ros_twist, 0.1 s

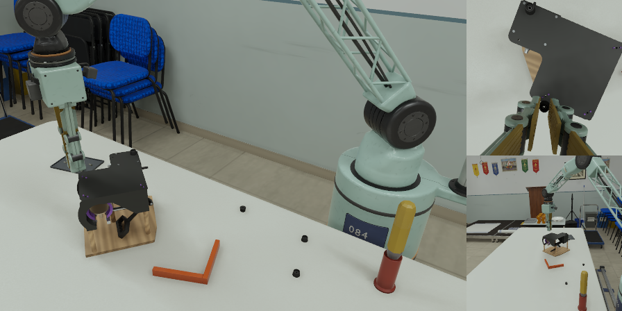R 630 -595 982, -1 0 -100, 37 93 0, 15. Base. Camera 1096 162 1461, -73 -48 -49, -56 83 2

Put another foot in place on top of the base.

twist: {linear: {x: -0.025, y: 0.010, z: -0.056}, angular: {x: -0.11, y: 0.04, z: 0.00}}
gripper: {position: 0.006}
cmd_vel: {linear: {x: 0.000, y: 0.000}, angular: {z: 0.00}}
